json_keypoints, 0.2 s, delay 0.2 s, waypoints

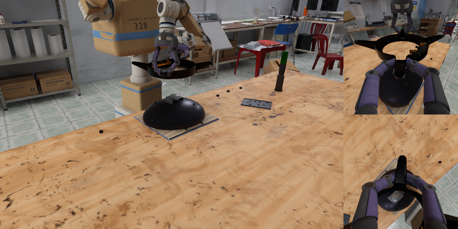R 456 -260 256, 17 -29 -94, -84 -54 1, 14, tips 0 -16 144, 0 15 145. L 328 -40 253, 53 -82 -20, -84 -54 1, 15, tips 0 16 145, 0 -15 145. Base. Camera 1138 -950 542, -61 66 -43, 73 68 0
{"right": {"points": [436.0, -225.9, 369.3, 470.8, -251.1, 255.9, 442.0, -269.7, 256.4], "thumb": [0.0, -16.2, 144.4], "index": [0.0, 14.7, 145.2]}, "left": {"points": [265.1, 59.1, 277.6, 313.7, -49.3, 253.4, 343.2, -30.4, 253.1], "thumb": [0.0, 16.1, 144.6], "index": [0.0, -15.5, 145.5]}, "base": [0.0, 0.0, 0.000]}

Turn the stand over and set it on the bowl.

{"right": {"points": [449.0, -219.1, 294.0, 472.5, -240.5, 177.9, 455.8, -251.8, 178.3], "thumb": [0.0, 6.7, 132.6], "index": [0.0, -19.4, 126.0]}, "left": {"points": [269.0, 68.7, 198.5, 323.3, -36.3, 175.3, 340.7, -25.3, 175.2], "thumb": [0.0, -8.0, 132.4], "index": [0.0, 20.5, 124.2]}, "base": [0.1, 0.4, 0.001]}
